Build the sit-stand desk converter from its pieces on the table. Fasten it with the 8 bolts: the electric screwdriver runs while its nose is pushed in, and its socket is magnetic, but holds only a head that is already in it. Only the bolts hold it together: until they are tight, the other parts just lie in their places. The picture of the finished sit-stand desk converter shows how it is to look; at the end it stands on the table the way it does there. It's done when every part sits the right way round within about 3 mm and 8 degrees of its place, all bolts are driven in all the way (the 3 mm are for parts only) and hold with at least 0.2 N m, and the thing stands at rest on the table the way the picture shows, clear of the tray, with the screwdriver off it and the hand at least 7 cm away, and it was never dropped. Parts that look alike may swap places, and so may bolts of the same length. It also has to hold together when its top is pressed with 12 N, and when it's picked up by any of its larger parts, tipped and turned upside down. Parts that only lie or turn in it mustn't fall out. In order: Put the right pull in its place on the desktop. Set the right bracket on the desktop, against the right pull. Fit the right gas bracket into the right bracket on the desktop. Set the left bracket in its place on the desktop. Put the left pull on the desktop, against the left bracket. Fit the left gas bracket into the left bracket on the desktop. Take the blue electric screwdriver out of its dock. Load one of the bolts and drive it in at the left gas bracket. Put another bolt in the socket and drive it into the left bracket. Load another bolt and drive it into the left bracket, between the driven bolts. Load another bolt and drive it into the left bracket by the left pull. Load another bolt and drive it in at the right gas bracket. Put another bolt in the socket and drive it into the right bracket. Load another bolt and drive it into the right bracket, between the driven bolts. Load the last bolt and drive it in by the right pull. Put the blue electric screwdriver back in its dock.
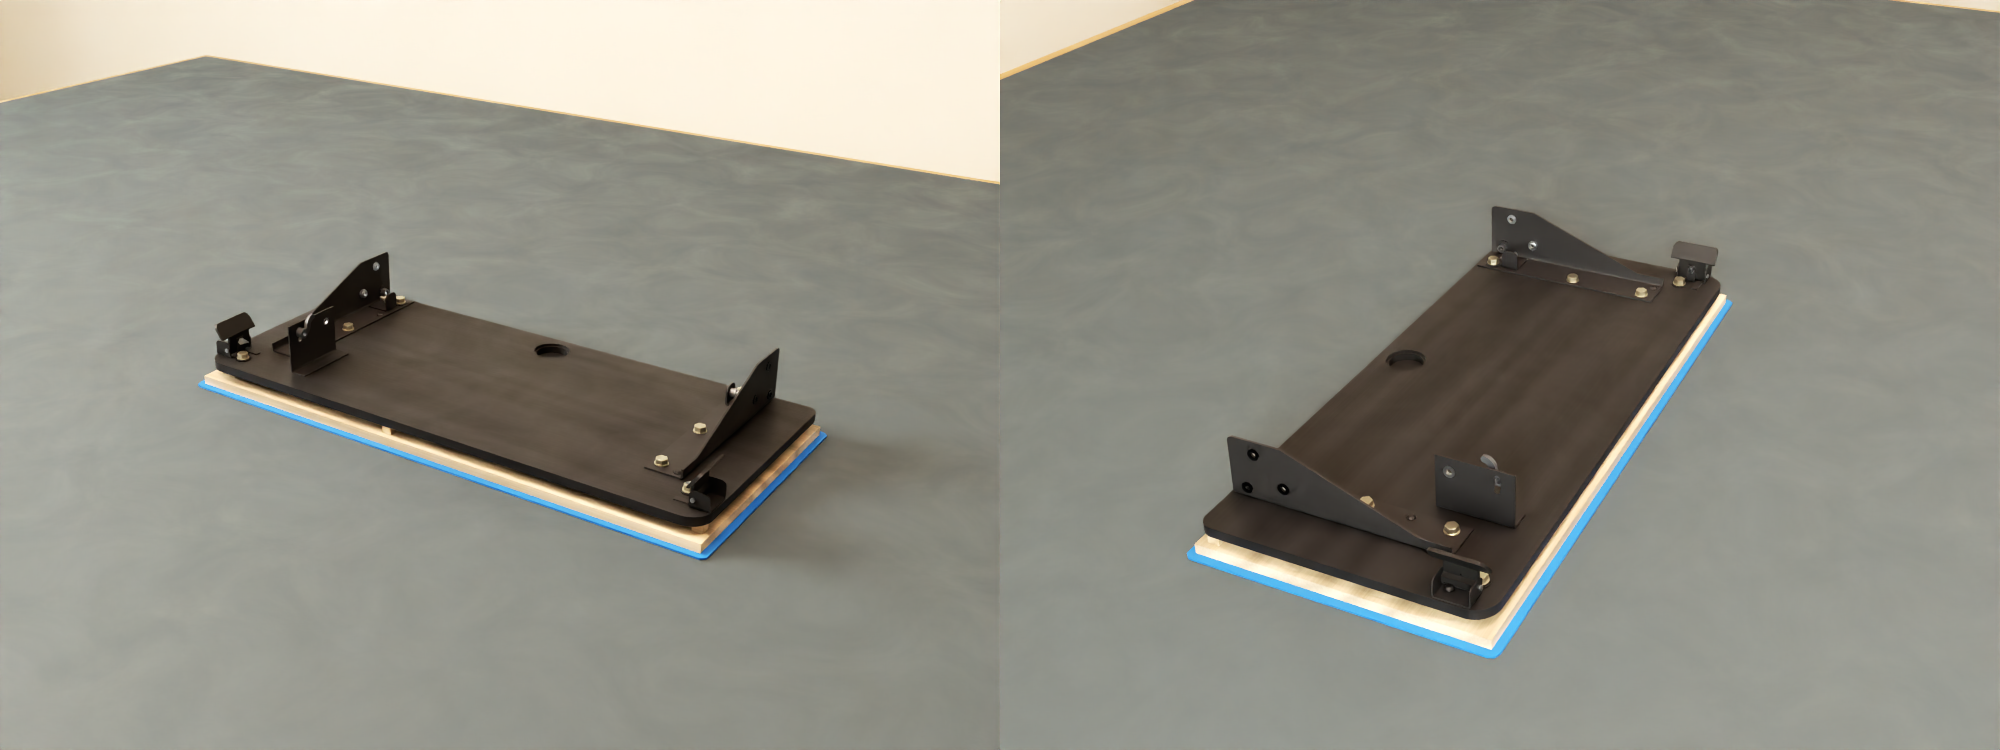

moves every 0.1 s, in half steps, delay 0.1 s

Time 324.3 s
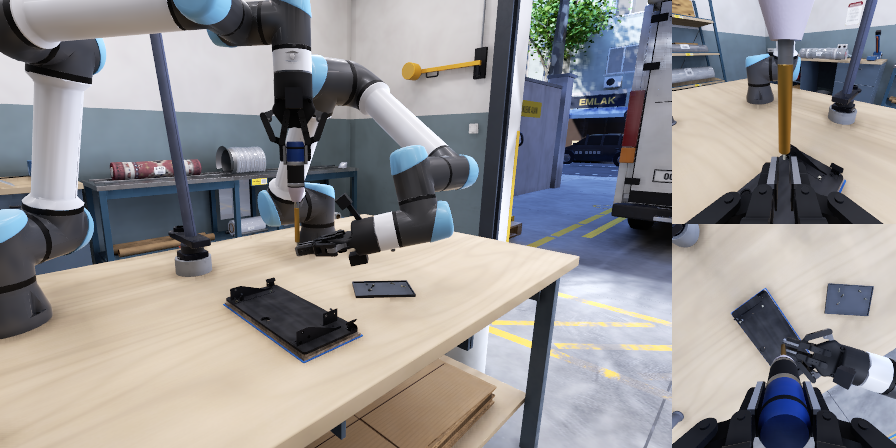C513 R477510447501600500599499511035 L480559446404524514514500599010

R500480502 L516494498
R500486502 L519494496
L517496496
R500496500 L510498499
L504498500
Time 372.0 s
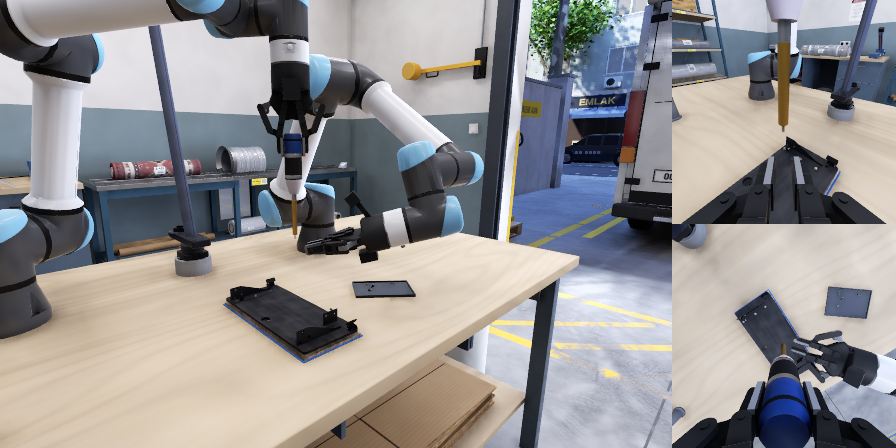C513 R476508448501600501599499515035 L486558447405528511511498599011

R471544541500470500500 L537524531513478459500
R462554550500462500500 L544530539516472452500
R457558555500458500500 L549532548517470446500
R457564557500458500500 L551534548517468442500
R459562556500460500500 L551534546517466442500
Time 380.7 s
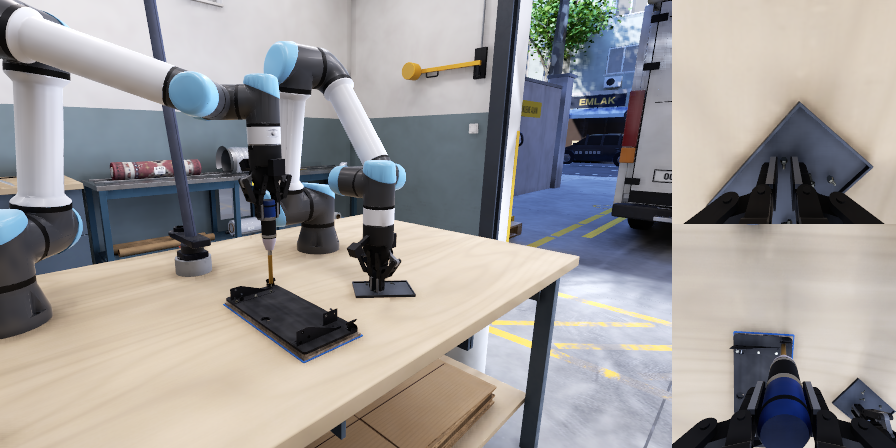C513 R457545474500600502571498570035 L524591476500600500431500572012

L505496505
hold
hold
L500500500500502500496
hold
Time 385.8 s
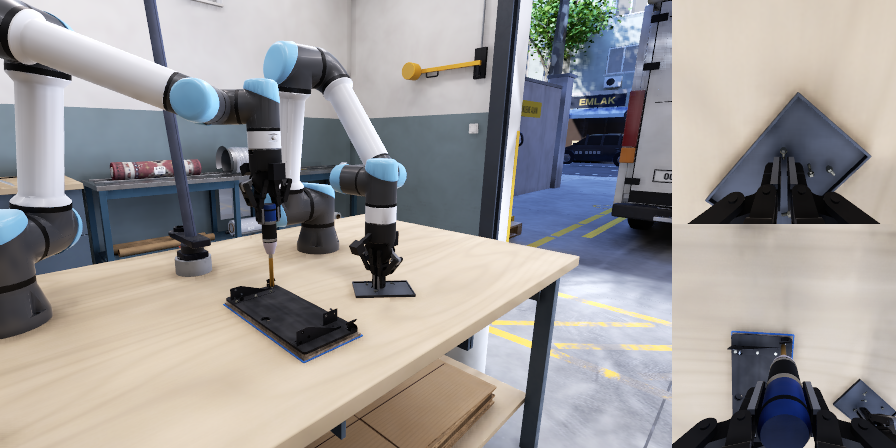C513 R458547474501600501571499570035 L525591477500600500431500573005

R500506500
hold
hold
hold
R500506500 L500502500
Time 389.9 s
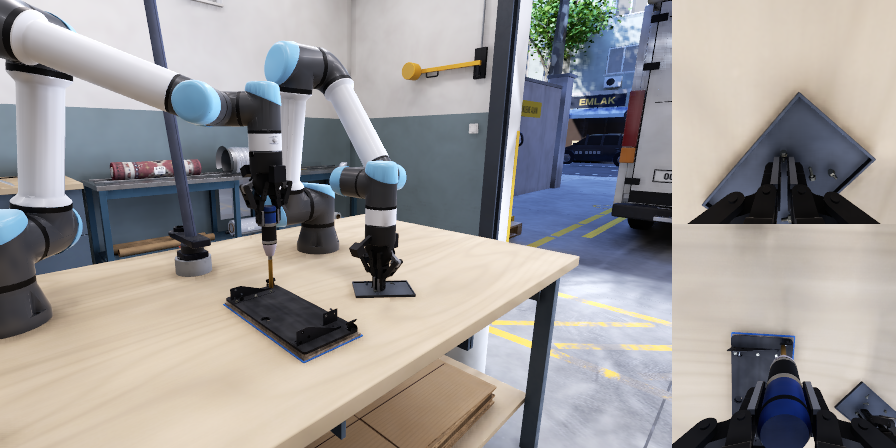C513 R458549474500600501571499570035 L525592477500600500431500573005

hold
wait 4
L500504500500500500495
hold
L500502500
hold
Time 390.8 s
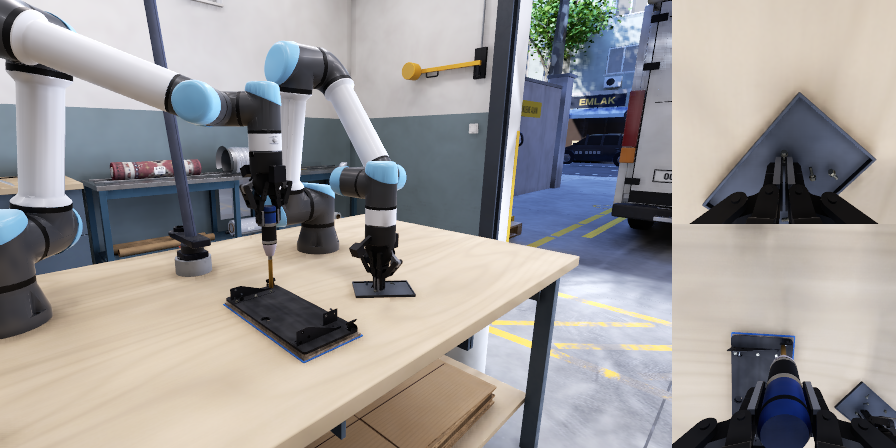C513 R458549474500600501571499570035 L525592477500600500431500573002

hold
hold
hold
hold
hold
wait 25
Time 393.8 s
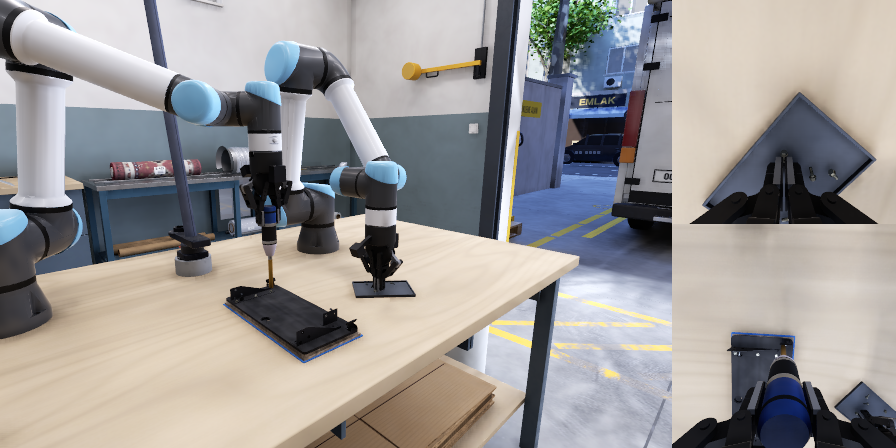C513 R458549474500600501571499570035 L525592477500600500431500573002

hold
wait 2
R498504502 L500500500
R498498502 L498494500
R500488500 L496486498500500502500
R502478498 L491476493497504508500
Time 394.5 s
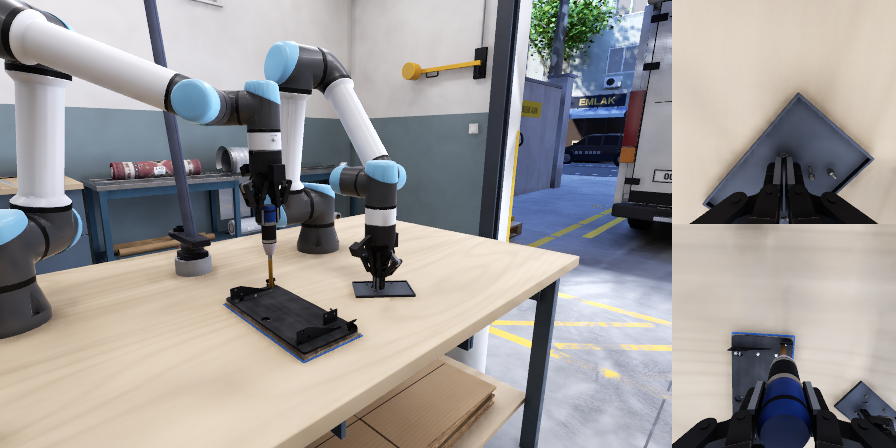C513 R457548474500600501571499570035 L524591477500600500431500573002

R506464497502498500500 L483470488496508516500
R511452491500494500500 L470468478493514525500
R514444482500490500500 L457466471490520535500
R521436474500482500500 L450464464487524543500
R530432467500476500500 L445462457484528550500
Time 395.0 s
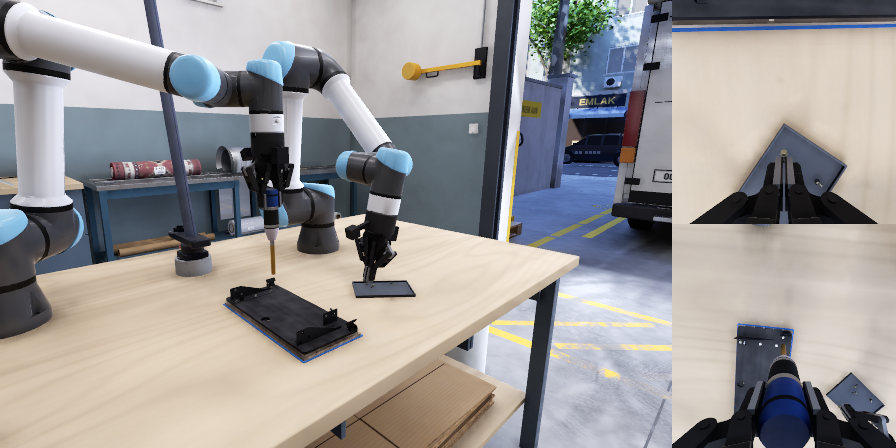C513 R460537471500600502567498574035 L517583471479598495442491581002

R539428458500470500500 L441462453481530556500
R544426451500466500500 L439460453481532558500
R547426445498464500500 L437458452483532558500
R545428447498466500500 L437456454483532558500
R544432449500466500500 L435458456483532560500
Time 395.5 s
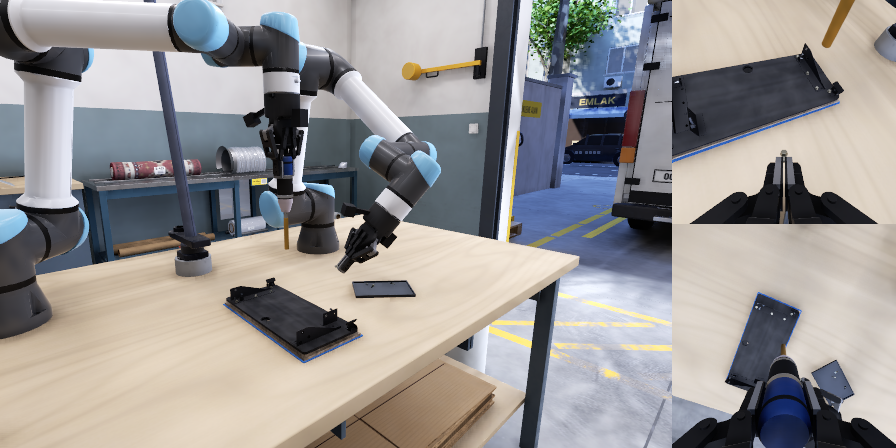C513 R471517459500600501541499591035 L500572459433574494475485596002

R540438450500468500500 L434462458483532558500
R535448456500472500500 L436464460483530554500
R530462467500478500500 L444466465486526549500
R523478479500484500500 L455472473489520541500
R514490486500490500500 L468478480492516531500
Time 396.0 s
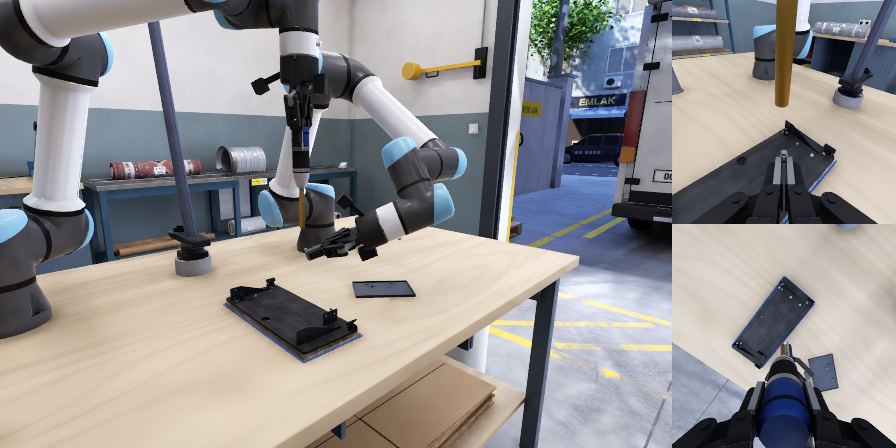C513 R481503448499600502517499599035 L484562449407537508507495600002

R507498491 L481486488495510522500
R502502496 L489492493497506512500
L494498497497502506500
hold
hold
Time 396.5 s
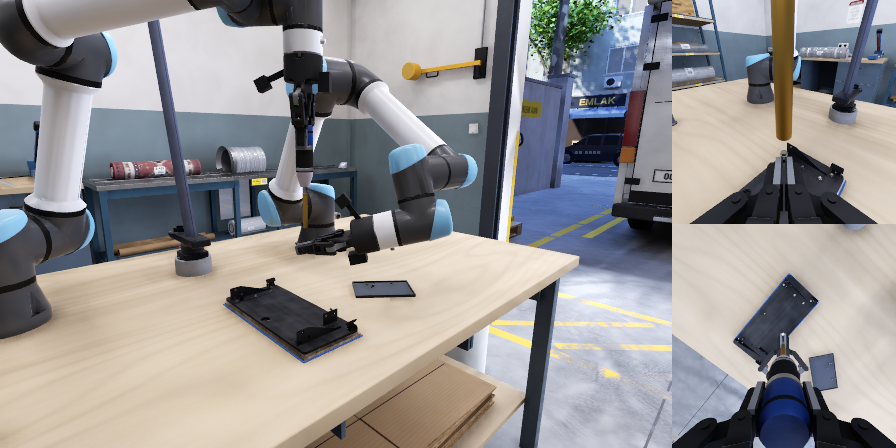C513 R482503446499600502514499599035 L480559446404524513514500599002

L500500500
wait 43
R498500500
R496502500
R492508501
R486514502
R481518504
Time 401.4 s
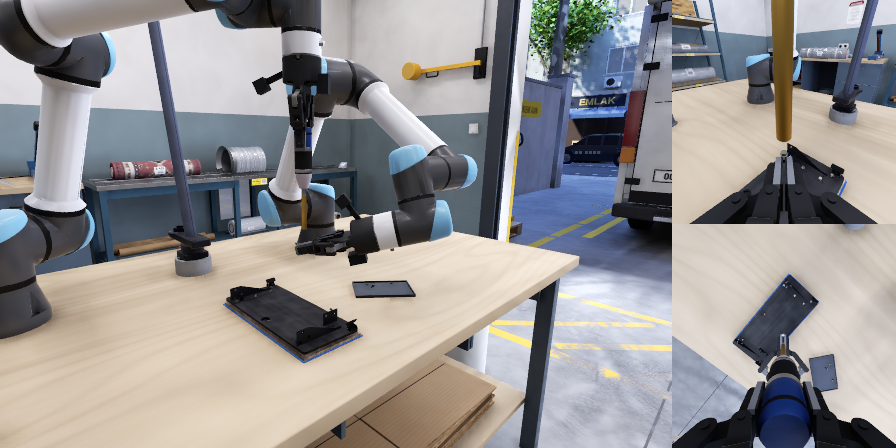C513 R481505446499600502514499599035 L480559446404524513514500599002

R481518504
R484518502
R488514503
R494512501
R498508500
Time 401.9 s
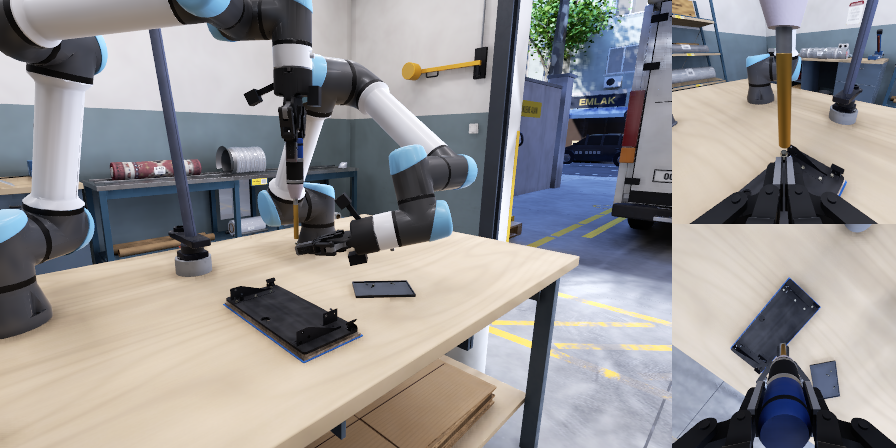C513 R476510447499600502514499599035 L480559446404524513513500599002

R500504500
hold
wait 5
R500500500
R500502500
R500502500
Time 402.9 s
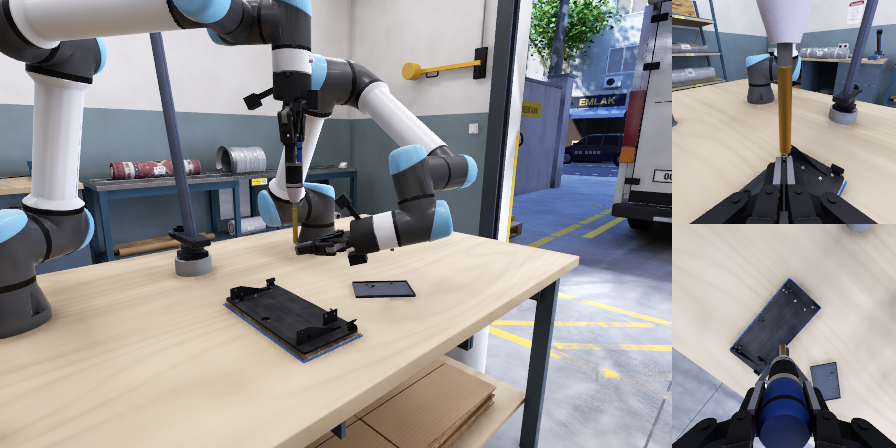C513 R476511447499600502514499599035 L480559446404524513514500599002

R500502498500512500500 L500498500
R502502498500528500500
R502502500498536500500
R502500500498536500500
R500500500500538500500
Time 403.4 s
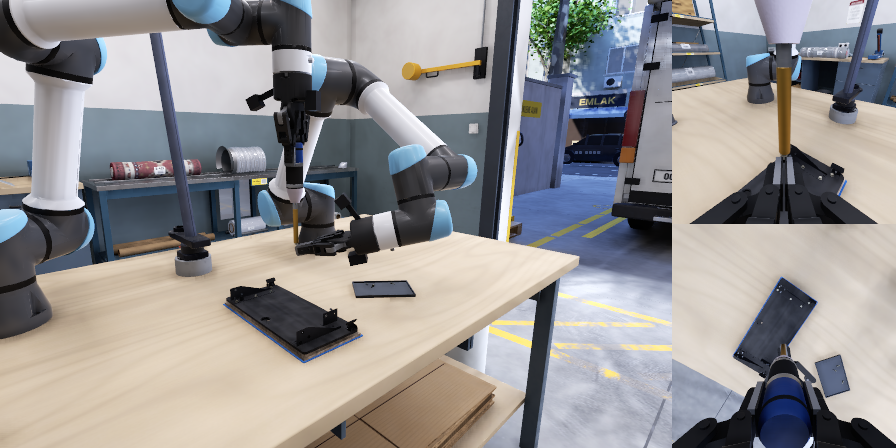C513 R477512447499600501531499595035 L480559446404525513514500599002

R502498500500540498500
R502498500500538500500
R502500500500538500500
R500500500500538498500
R498500500500538498500
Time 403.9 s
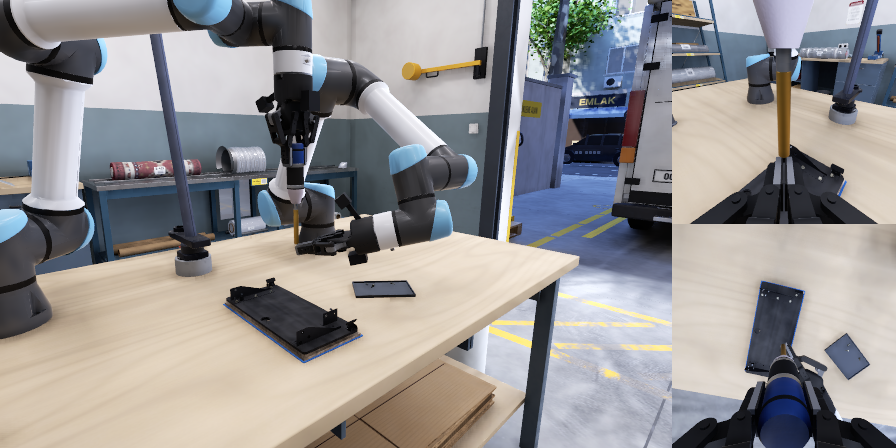C513 R477512447499600502563499578035 L480559446404524513514500599001

R500500500500538498500
R500500500500538500500
R500500502500540500500
R500500502500540500500
R500500500500536500500
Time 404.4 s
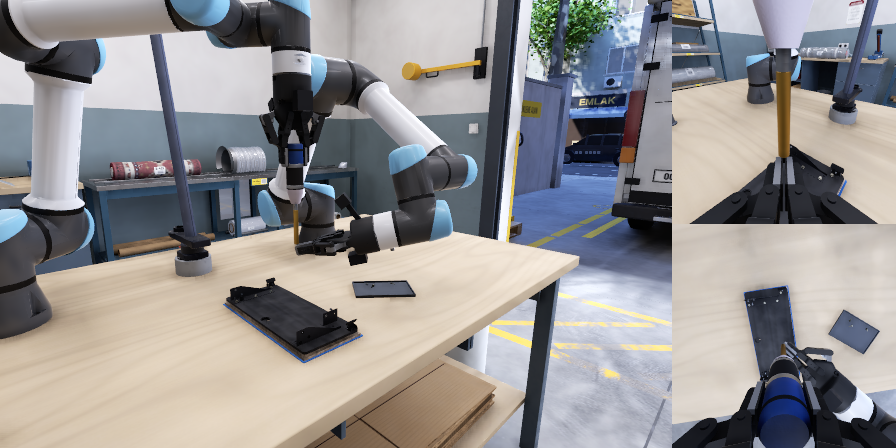C513 R477512447500600502587499550035 L480559446404525513514500599001

R500500500500536498500
R500500500500538498500
R500500500500538500500
R500500500500540500500
R500500500500538500500
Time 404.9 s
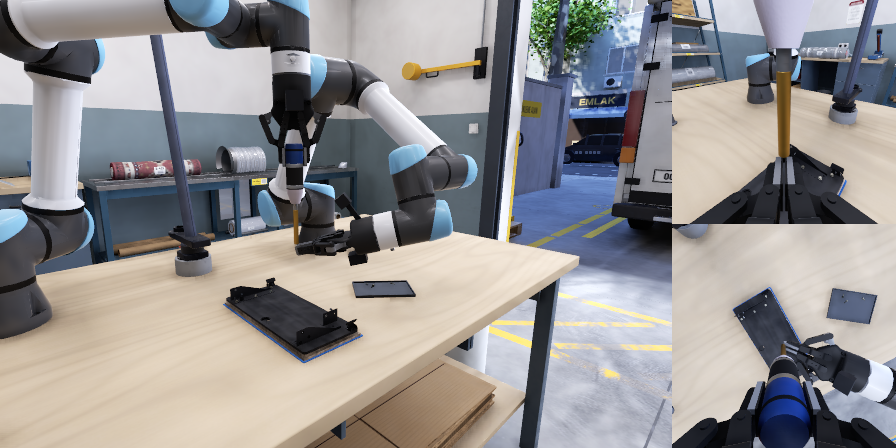C513 R477512447501600501599499516035 L480559446404525513514500599002

R500500500500514500500
R500500500500484500500
R500500500498478498500
R500500500500488500500
R500500500500496500500
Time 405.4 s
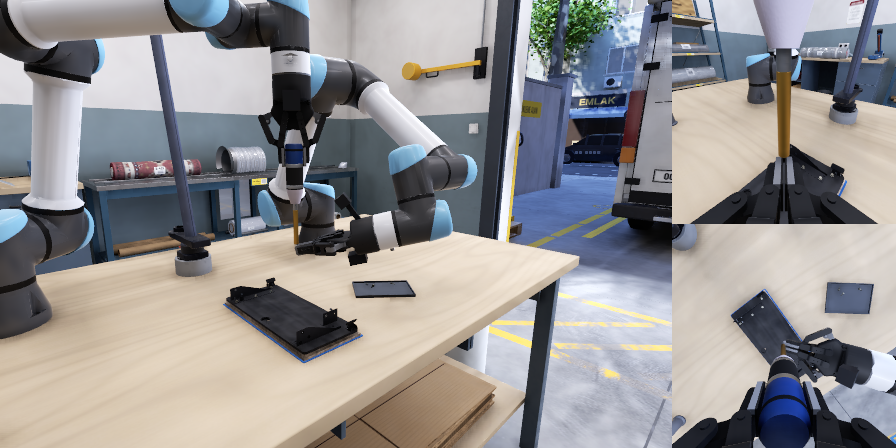C513 R476512447501600501600499510035 L480559446404525513513500599001

hold
hold
hold
hold
L500500500500500500514
L500500500500500500504
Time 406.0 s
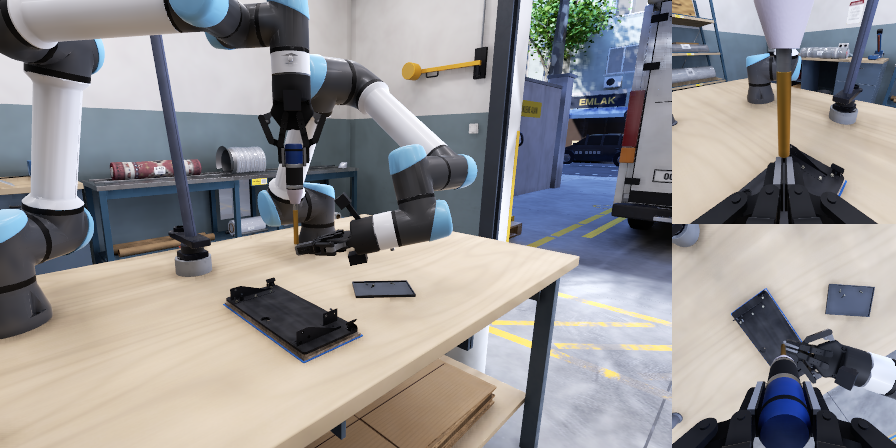C513 R476512447501600501599499512035 L480559446404525513513500599001

hold
hold
R500494500
R502490500
R502484500 L502498498
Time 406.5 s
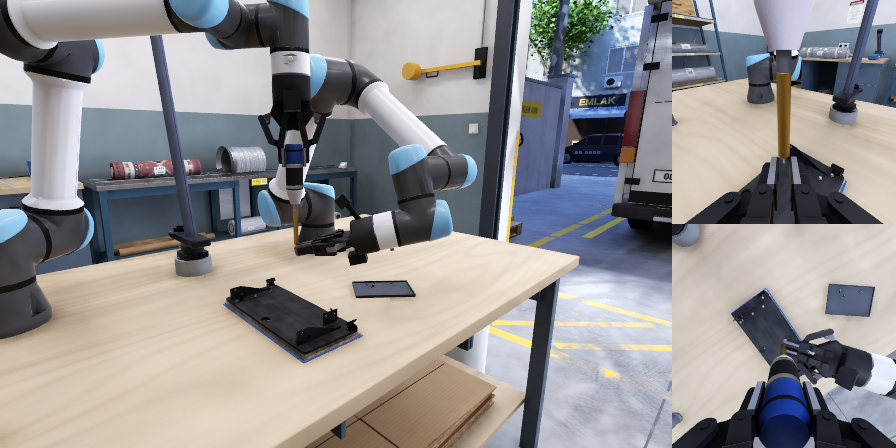C513 R476512447501600501599499512035 L480559446404525513513500599010

R500476498 L506496499
R500474498 L514496498
R500480500 L521496496
R500488502 L521494496
L514494498
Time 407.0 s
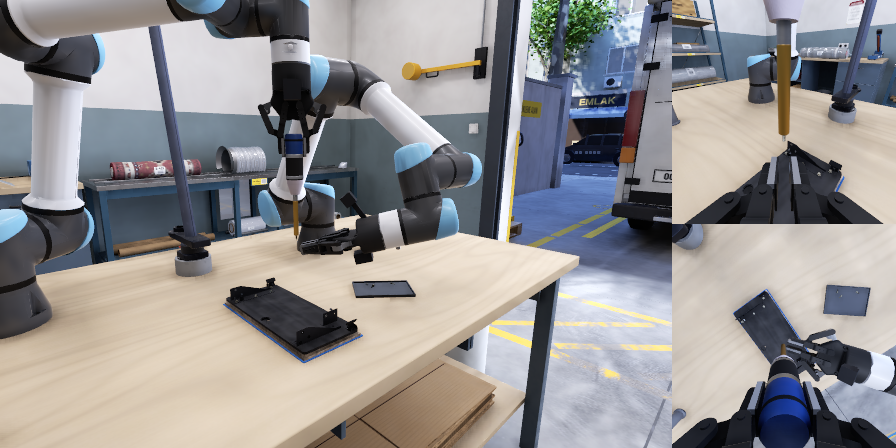C513 R477507447501600501599499512035 L483558446404525513513500599010

hold
L502500500
hold
hold
hold
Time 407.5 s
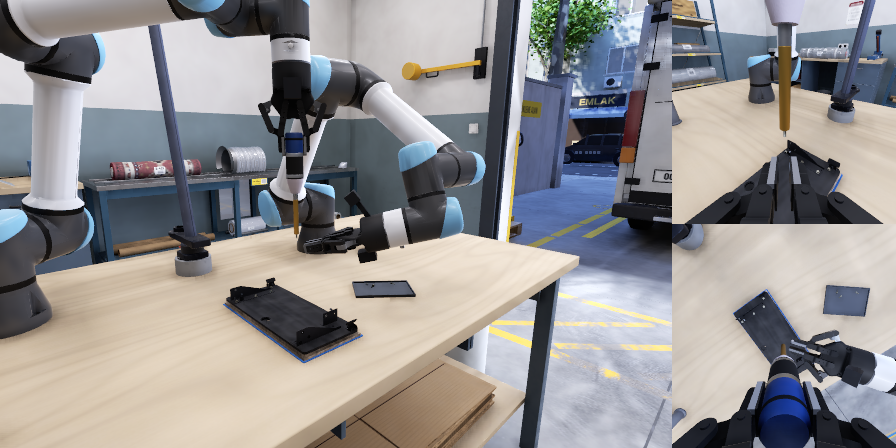C513 R477507447501600501599499512035 L485557446404525513513500599010

hold
hold
hold
hold
hold
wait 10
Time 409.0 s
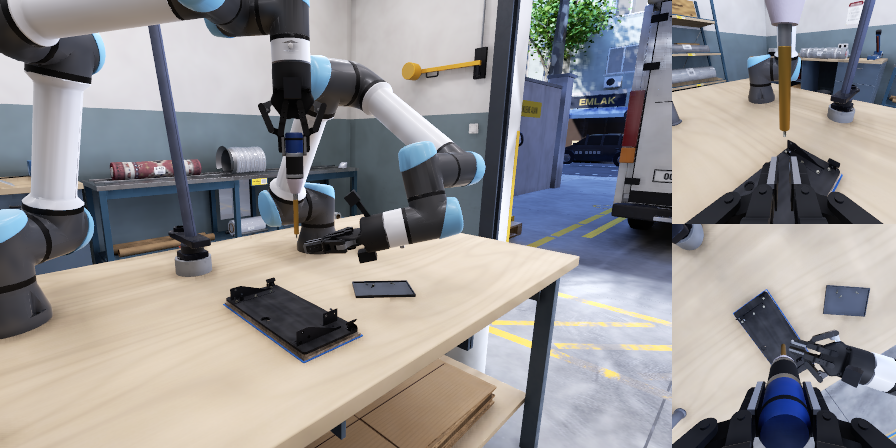C513 R477507447501600501599499512035 L485557446404525513513500599010

hold
hold
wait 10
R500498498 L502500502500500500508
R499502494500498500500 L505502505500502498500
R500508486500494500500 L511508509499502492500
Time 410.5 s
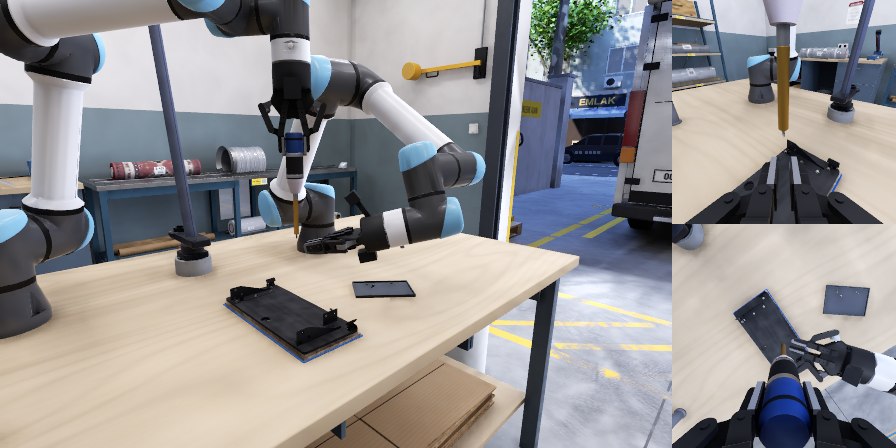C513 R477507447501600501599499512035 L485557446404525513514500599019

R501516476500488500500 L520514518496502483500
R504526462500480500500 L534522532493502473500
R507536444500472500500 L551530546491504461500
R508544428500466500500 L562534556490506450500
R505550420500462500500 L573538561488506444500
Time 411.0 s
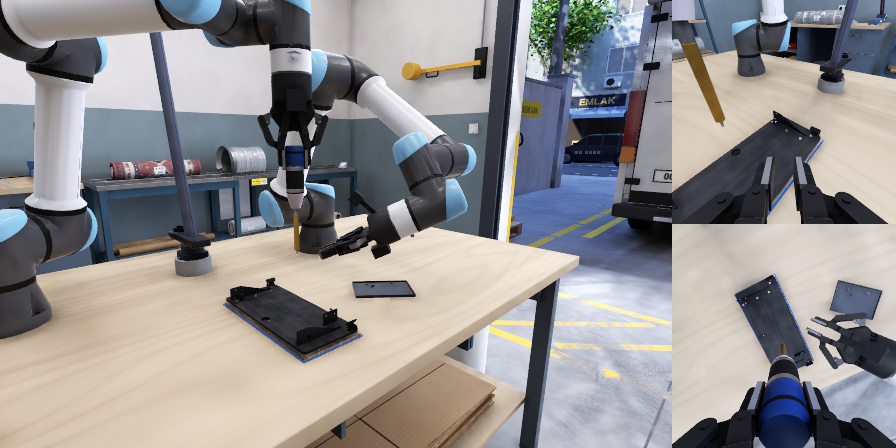C513 R478514436501600501595499530035 L494563454413547514517502599018

R505552420500462500500 L575542565487506442500
R505554422498462500500 L575546567487508440500
R505556426498464500500 L573546567487508438500
R504550436500468500500 L571542567487508438500
R502546448500476500500 L571538565487508440500
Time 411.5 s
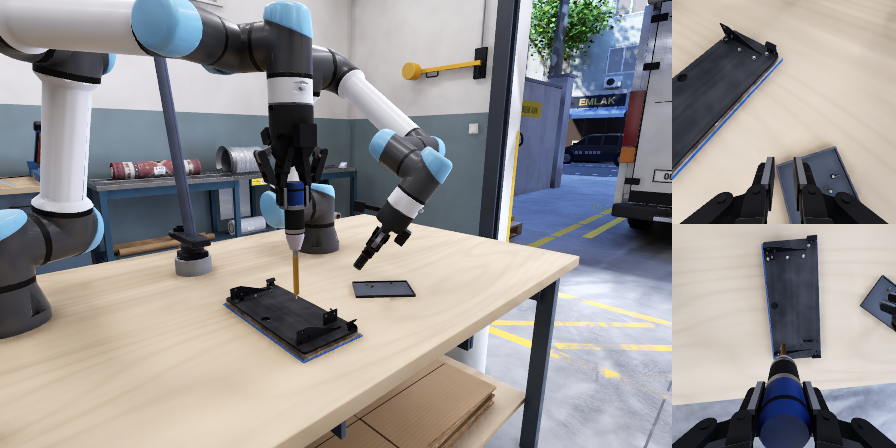C513 R479529415500600502579499561035 L514575472449586510524503597018

R502542464498484500500 L572536559487506442500
R502534482498490500500 L566534552490506446500
R503528492 L557532545491506455500
R500520498 L542530533494504467500
R500510500 L526528519497502477500
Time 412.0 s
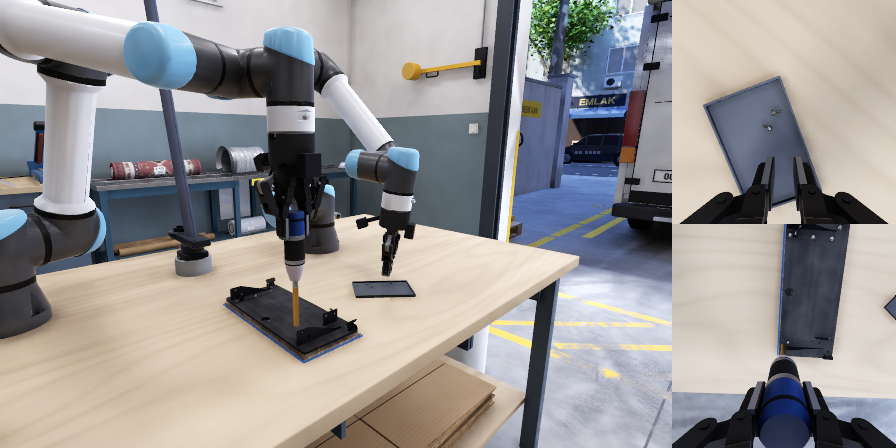C513 R480540408500600502572499570035 L532585486492600501530501595018

L513526510
L504522502499502494500
R500498500 L500516498
L498508496500500498500
L499504494
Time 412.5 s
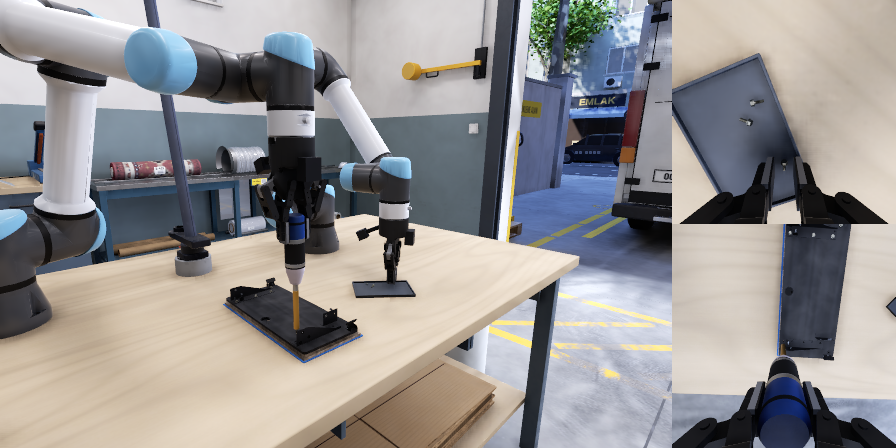C513 R480541408500600501572499570035 L535590488500600500531500595018

L497502492
L495502487
L496500485
L496500485
L494500483
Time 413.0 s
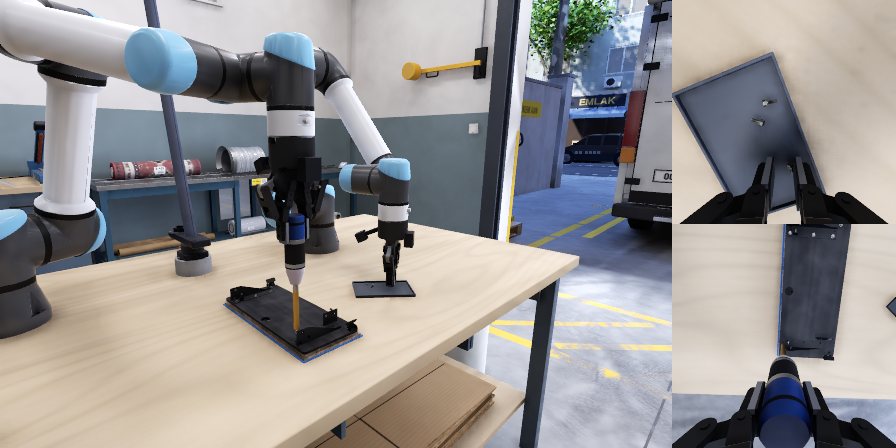C513 R480541408500600501572499570035 L534591485500600500531500595018

L494502481
L496500483
L497500488
L495500487
L497496490
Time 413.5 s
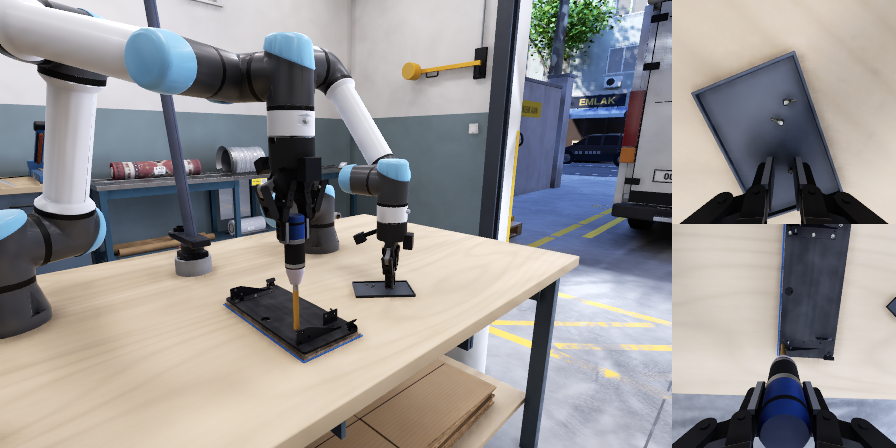C513 R480541408500600501572499570035 L532591481500600500531500595018

L501488494
L502482498
L504476498
L506470497
L508466497
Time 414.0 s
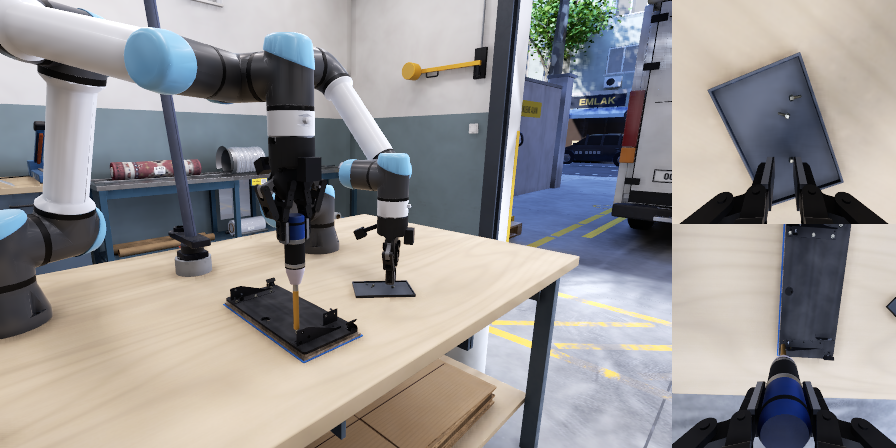C513 R480541408500600501572499570035 L533587479500600500531500595018

L508470497
L508476497
L506484499
L504490500
L502496500
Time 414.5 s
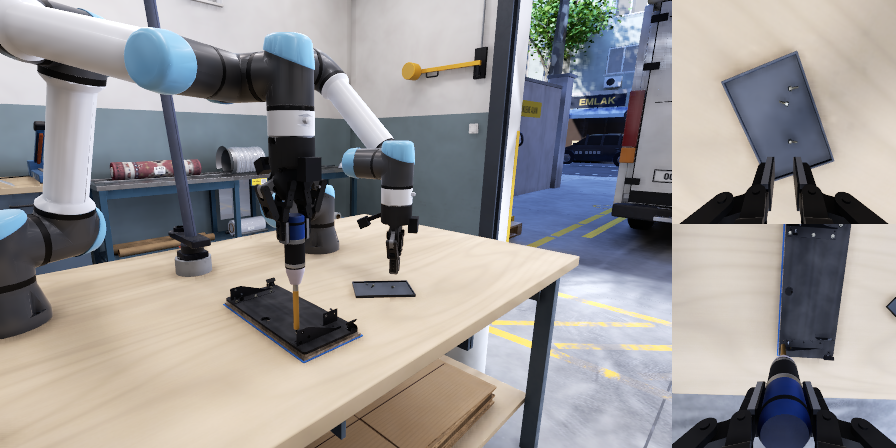C513 R480541408500600501572499570035 L535580479500600500531500595018

hold
hold
hold
hold
hold
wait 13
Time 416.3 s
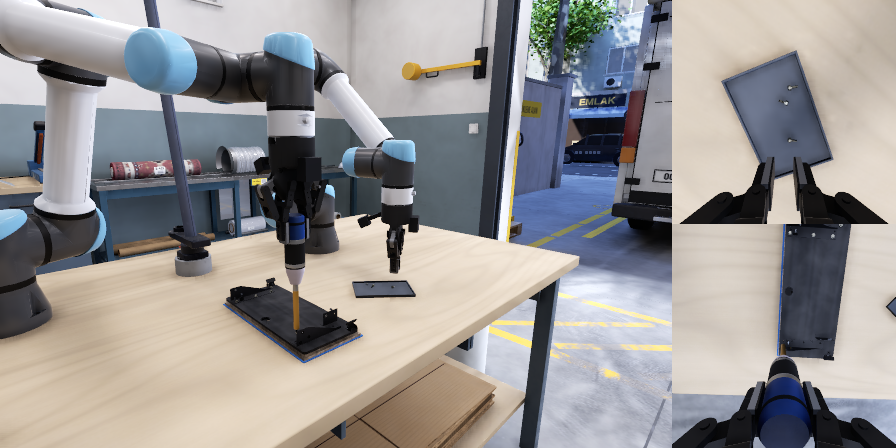C513 R480541408500600501572499570035 L535580479500600500531500595018

hold
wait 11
L500500500500500500494
R500502500 L502500500500496500500
R498506502 L502500500500492500500
R498510504 L500502502500482500500
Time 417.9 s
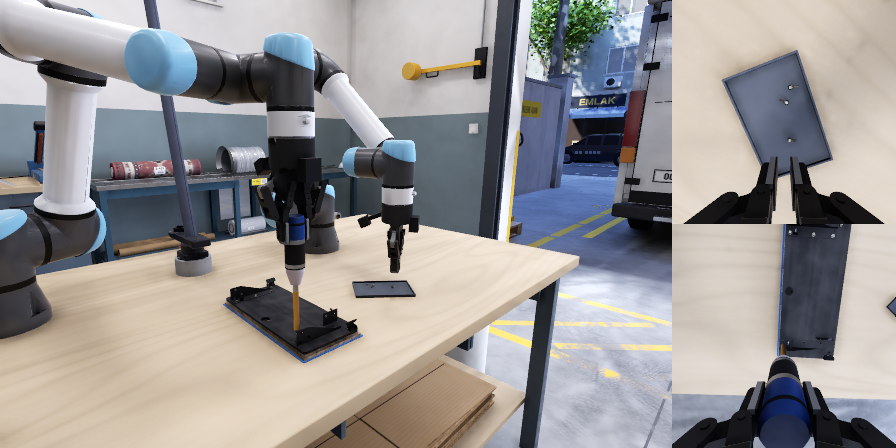C513 R480542408500600501572499570035 L535580479500600500529500596012

R498510504 L500502504500472500500
R500510504 L502500504500460500500
R500508504 L501500506500448500500
L501504508500440500500
R500500500 L501504510500436500500
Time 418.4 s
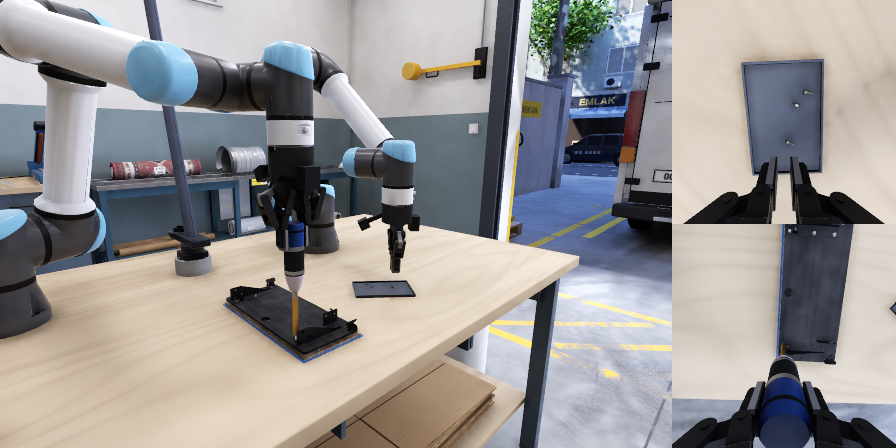C513 R479545409500600501572499570035 L535580480500600500493500600012

R500500500 L503504510500436500500
L503502510500438500500
L503504510500436500500
L503504508500438500500
L501506508500444500500
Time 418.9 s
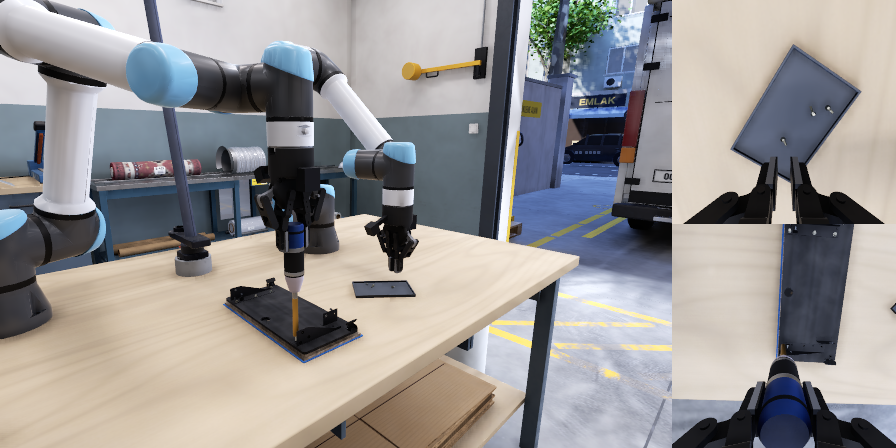C513 R479545409500600501572499570035 L536581483500600500437500578012

L501510508500452500496
L501514506500466500500
L500518504500478500500
L500518502500488500500
L502516500500494500500
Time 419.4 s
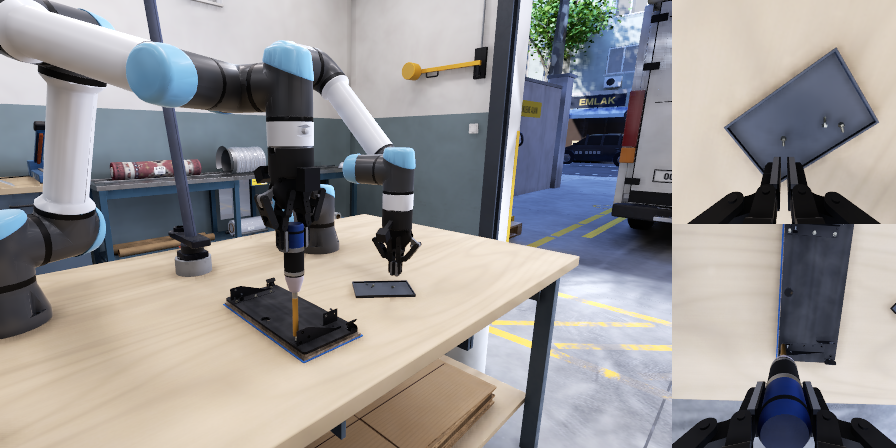C513 R479545409500600501572499570035 L536585484500600500414500552006

L500510500
L500506500
hold
hold
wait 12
L498502498
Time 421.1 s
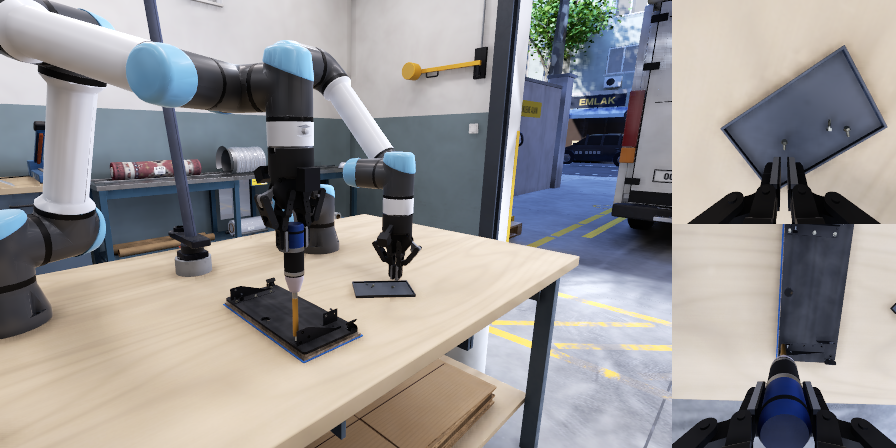C513 R479545409500600501572499570035 L536587484500600500414500550006

L498506498
L500510498500502500500
L500512500
L500512500500502500500
L500512498
